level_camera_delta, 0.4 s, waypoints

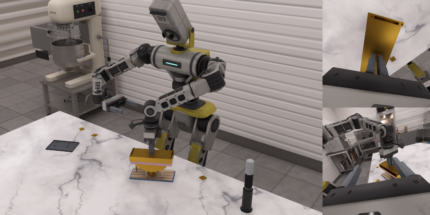R -171 772 1722, 78 0 -63, -63 0 -78, 92. L -57 902 1538, 0 100 0, 15 0 99, 7. Base. Camera 1031, -1 41 91, 100 2 0

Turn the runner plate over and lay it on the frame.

R500500500 L500501500500500500513 B500500500
